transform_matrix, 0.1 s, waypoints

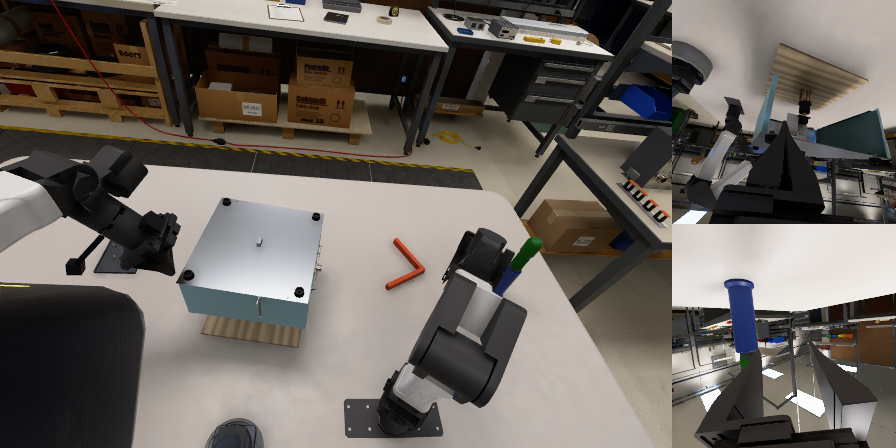R 368 -543 869, 67 -64 -39, 66 75 -10, 62. L 258 151 953, 2 -63 -78, 100 4 -1, 0. Camera -126 -86 1497, 70 -11 -71, -4 -99 12
right matrix: -0.355 0.655 0.667 0.368 0.189 0.749 -0.635 -0.543 -0.916 -0.099 -0.390 0.869; gripper: 0.062
left matrix: -0.039 0.999 0.016 0.258 0.779 0.040 -0.626 0.151 -0.626 -0.012 -0.779 0.953; gripper: 0.000

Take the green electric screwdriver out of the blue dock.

right matrix: -0.132 0.727 0.674 0.343 0.111 0.686 -0.719 -0.586 -0.985 -0.020 -0.171 0.891
left matrix: -0.051 0.999 0.015 0.258 0.776 0.049 -0.629 0.145 -0.629 -0.020 -0.777 0.954
